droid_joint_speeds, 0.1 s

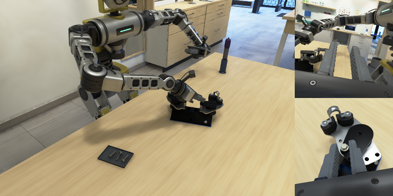R joints 76 31 -96 94 -116 20 14, 535 36 110, 44 73 -53, 86 -50 1, 18. L joints 43 88 -82 93 12 94 -131, 299 312 205, 0 -96 26, -100 -1 -4, 24. Torso joints 360. Base. Camera 919 -796 638, -55 66 -51, 77 64 0

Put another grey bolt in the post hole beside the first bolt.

[0.38, 0.18, -0.15, 0.21, 0.51, 0.23, -0.33, 0.83, 0.00, 0.00, 0.00, 0.00, 0.00, 0.00, 0.00, 0.78, 0.000, 0.000, 0.000, 0.00]
